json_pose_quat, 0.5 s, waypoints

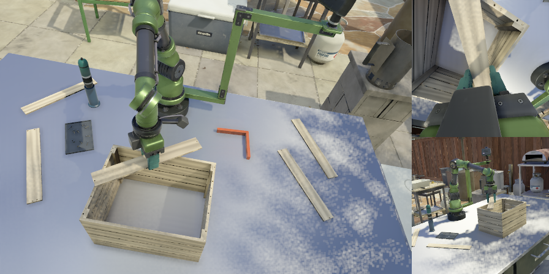R 413 34 212, 0 0 -100, -81 -59 0, 41. Camera 820 168 840, -64 1 -77, -13 98 12
{"arm": {"position": [0.413, 0.034, 0.212], "rotation": [0.002, -0.891, 0.453, 0.000], "gripper": 0.041}}

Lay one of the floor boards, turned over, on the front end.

{"arm": {"position": [0.395, 0.060, 0.223], "rotation": [0.002, -0.748, 0.663, -0.001], "gripper": 0.031}}
